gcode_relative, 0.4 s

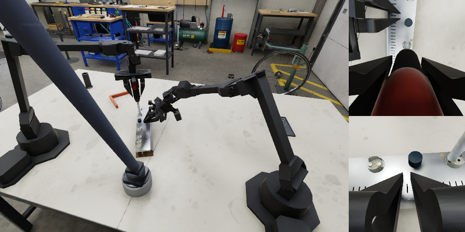R 282 78 52, -26 65 -71, 93 38 1, 8. L 321 131 168, -1 -2 -100, -39 92 -2, 35. Camera -310 -211 571, 77 20 -60, 26 -97 1

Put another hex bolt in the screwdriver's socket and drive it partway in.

T1 G91 G1 X0.1 Y0.3 Z0.0 A0.0 B0.0 C0.0 S8.2
T2 G91 G1 X0.7 Y0.6 Z-1.9 A-0.1 B-0.1 C-0.1 S23.5
